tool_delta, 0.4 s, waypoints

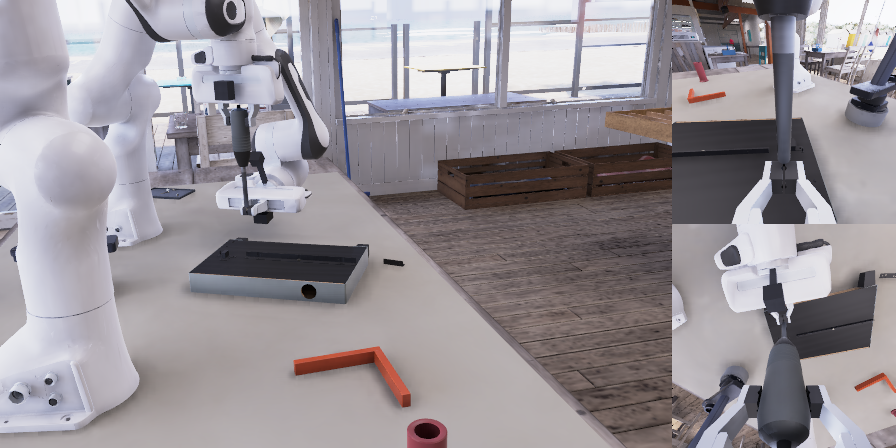R -201 180 1256, 0 100 0, 89 0 -46, 38. L -198 373 1266, -30 11 -95, -95 0 30, 2. Camera 486, -1 31 95, 100 4 0

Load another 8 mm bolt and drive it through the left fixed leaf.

R501500502500499499462 L501501500500500500502
